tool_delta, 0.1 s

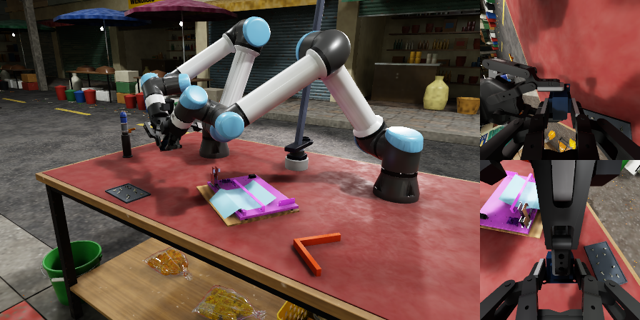R -281 318 1210, 31 74 -59, -83 -8 -54, 46. L -265 313 1184, -46 66 60, 31 75 -59, 32. Camera 482, 0 31 95, 100 0 0

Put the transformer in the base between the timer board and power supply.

R500500496 L500500500500500500490
